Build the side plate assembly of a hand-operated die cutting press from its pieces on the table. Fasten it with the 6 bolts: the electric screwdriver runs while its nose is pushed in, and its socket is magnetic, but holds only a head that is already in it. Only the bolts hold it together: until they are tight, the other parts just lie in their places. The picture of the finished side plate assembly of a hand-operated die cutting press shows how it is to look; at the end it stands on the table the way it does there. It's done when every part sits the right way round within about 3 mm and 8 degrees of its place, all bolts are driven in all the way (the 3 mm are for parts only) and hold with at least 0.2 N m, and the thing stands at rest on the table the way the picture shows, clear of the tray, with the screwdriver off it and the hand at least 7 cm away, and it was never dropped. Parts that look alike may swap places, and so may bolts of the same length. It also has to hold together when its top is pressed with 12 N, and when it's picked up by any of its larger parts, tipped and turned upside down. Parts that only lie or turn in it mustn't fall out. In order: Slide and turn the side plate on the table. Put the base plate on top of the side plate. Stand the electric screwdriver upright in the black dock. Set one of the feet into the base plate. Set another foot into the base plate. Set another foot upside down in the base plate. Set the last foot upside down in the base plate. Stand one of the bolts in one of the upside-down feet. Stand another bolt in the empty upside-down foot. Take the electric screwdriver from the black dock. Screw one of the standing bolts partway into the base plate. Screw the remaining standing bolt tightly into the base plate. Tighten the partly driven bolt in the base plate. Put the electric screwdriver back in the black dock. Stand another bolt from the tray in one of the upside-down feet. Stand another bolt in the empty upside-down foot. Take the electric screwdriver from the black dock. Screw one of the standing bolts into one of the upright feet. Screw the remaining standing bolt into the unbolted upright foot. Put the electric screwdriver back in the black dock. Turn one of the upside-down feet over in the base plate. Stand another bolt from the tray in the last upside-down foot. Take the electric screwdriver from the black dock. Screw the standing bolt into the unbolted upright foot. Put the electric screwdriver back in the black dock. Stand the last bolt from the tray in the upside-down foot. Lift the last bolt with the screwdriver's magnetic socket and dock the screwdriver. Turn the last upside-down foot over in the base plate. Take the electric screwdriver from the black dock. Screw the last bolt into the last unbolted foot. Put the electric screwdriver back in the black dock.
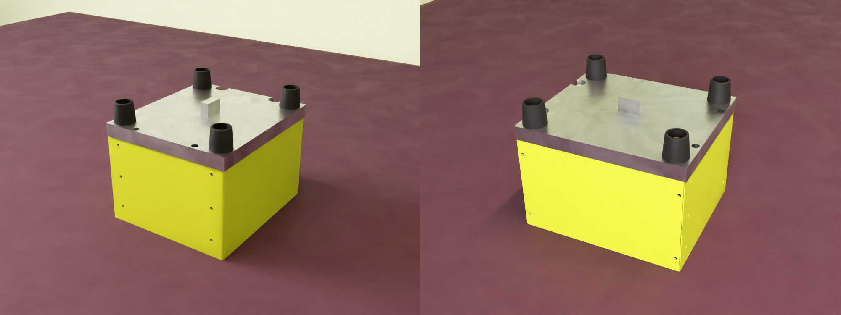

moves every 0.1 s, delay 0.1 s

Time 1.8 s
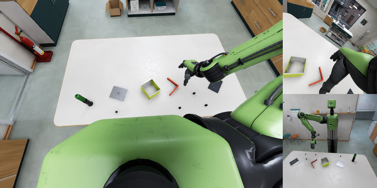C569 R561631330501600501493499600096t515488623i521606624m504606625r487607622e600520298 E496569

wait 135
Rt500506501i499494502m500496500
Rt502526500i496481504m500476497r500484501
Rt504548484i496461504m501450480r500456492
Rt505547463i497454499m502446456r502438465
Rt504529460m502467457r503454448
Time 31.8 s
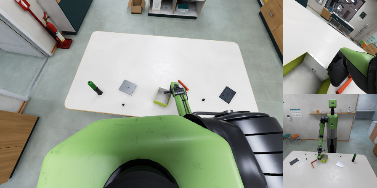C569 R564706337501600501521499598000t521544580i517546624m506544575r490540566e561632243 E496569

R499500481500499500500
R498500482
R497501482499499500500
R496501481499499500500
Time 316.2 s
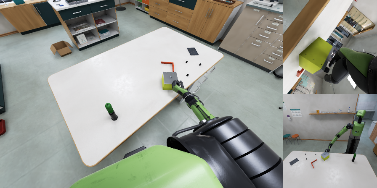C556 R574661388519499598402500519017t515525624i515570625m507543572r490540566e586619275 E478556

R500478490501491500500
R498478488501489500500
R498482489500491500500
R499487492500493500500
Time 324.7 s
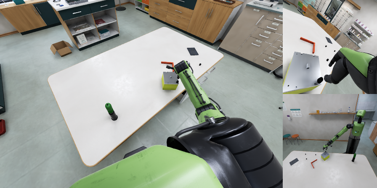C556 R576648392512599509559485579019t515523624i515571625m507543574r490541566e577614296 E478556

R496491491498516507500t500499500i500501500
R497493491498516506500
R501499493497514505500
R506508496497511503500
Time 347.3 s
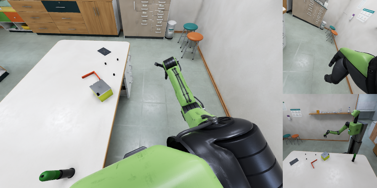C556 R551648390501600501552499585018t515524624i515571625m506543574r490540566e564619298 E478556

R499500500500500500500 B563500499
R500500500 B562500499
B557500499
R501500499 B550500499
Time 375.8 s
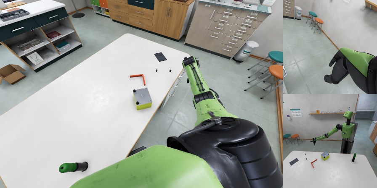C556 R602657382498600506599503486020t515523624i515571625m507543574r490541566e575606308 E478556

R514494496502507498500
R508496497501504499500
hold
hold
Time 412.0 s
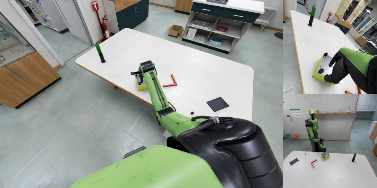C556 R502649383498600497490503599018t515524624i515570625m506543574r490540566e533625297 E478556

R528508490494517502500
R528507491495517501500
R527506492495517501500
R527506491496517501500i499501500
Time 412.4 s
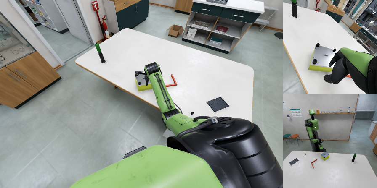C556 R513653379494599490515511598019t515523624i515570625m506543574r490540566e541627295 E478556

R528505490496518500500
R528504490496518500500
R527503490497518500500
R526502490498517500500
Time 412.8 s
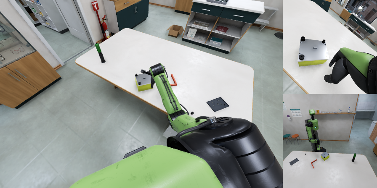C556 R524655375489598486539517590019t515523624i515571625m506543574r490540566e548627294 E478556

R527500491498517499500
R528499491498518498500
R528498491499518498500
R527497491500518498500
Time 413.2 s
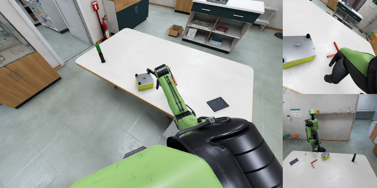C556 R536655370487598487562519576019t515523624i515571625m506543574r490540566e555626293 E478556

R525497490500517498500
R523498490500516498500
R519498492500512498500
R513499495500508498500
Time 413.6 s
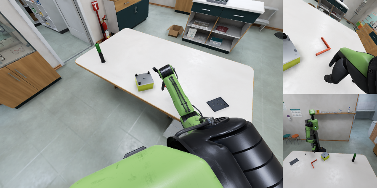C556 R546654366486599490580517558019t515523624i515571625m506543574r490540566e562625291 E478556

R507500497501504499500
R502500499
hold
hold
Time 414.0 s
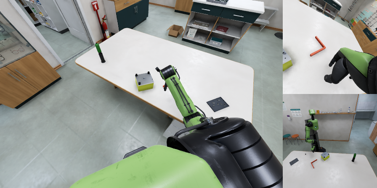C556 R550654365487599492584515552019t515523624i515571625m506543574r490540566e565624290 E478556

hold
B497500498
R503500499500501499500 B486500491
R508500496500503499500 B471501480
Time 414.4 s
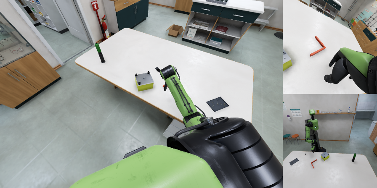C557 R550654365487599492584515552019t515523624i515571625m506543574r490540566e565624290 E478556

R515499492500504498500t500499500 B459501471
R517499490501504498500 B455501470
R509500495 B459501474
R499500501 B472501481
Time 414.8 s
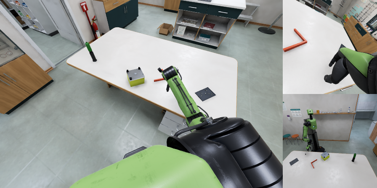C556 R555655364490599493587512547020t515522624i515571625m506543574r490540566e565624293 E478556

R490500506499498501500
R485500508499496502500
R485501508499496502500
R491500504499497502500
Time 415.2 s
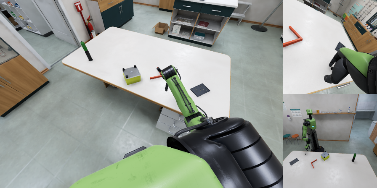C557 R552654364488599492585514551020t515522624i515571625m506543574r490540566e567624289 E478556

R497498499500499501500
hold
hold
hold
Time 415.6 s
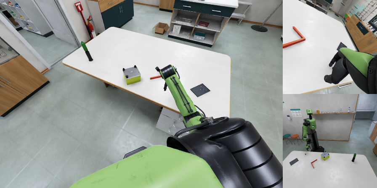C556 R550654365487599492584515552020t515522624i515571625m506543574r490540566e564624291 E478556

hold
hold
R501500499
R505504499500502499500
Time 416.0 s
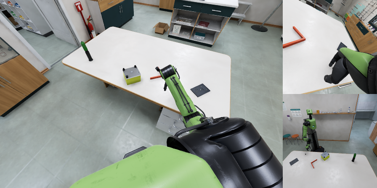C556 R550654365487599492584515552020t515522624i515571625m506543574r490540566e565624291 E478556

R512510498500504498500
R524518494501507497500
R534523491502509495500
R540525488502510494500
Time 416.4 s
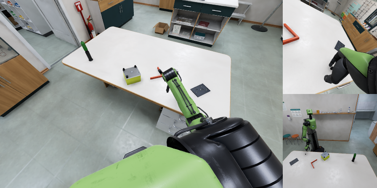C556 R557660363490599494588512545020t515522624i515571625m506543574r490540566e568624288 E478556

R541524486503510494500
R541523485503510494500
R539521486503509495500
R530515490502507496500
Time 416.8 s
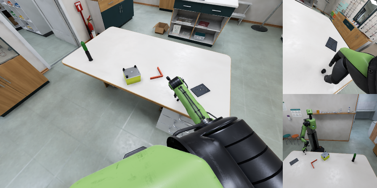C556 R575670358498600498595503532020t515522624i515571625m506543574r490540566e578623281 E478556

R520508494501504497500
R510503497501502498500
hold
hold
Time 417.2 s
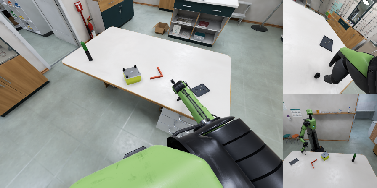C556 R582674355501600500596499527020t515522624i515571625m506543574r490540566e582621278 E478556

hold
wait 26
R499500500500498500500
R499502501500496500500
R498504502500491500500
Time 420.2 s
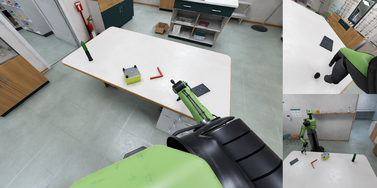C556 R582673355501600500596499529020t515522624i515571625m506543574r490540566e583621277 E478556

R496505504500487500500
R494507505500484500500
R492508506500483500500
R492510506500483500500
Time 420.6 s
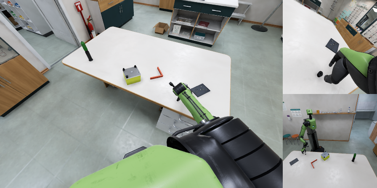C556 R580676357501600500588499547020t515522624i515571625m506543574r490540566e584621275 E478556

R492511506500484500500
R494511504500486500500
R496511502500489500500
R498510501500493500500
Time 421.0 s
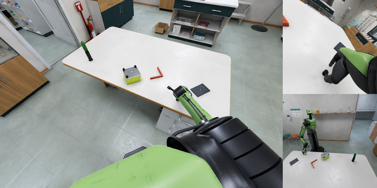C556 R578681360501600500576499565020t515522624i515571625m506543574r490540566e584622273 E478556

R499508501500495500500
R500506500500496500500
R500505499500497500500
R500503499
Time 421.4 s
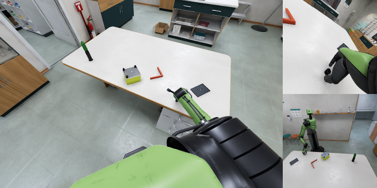C556 R578684360501600500571499571020t515522624i515571625m506543574r490540566e583622272 E478556

R500502500501499500500
hold
hold
R500500500500500500500
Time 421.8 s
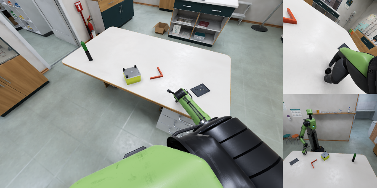C556 R578685360501600500570499572020t515522624i515571625m506543574r490540566e584622271 E478556

hold
Rt500501500i500499500
Rt500505500i500495500
hold
Rt500505500i500495500
Rt500504500i500495500
Rt500504500i500495500
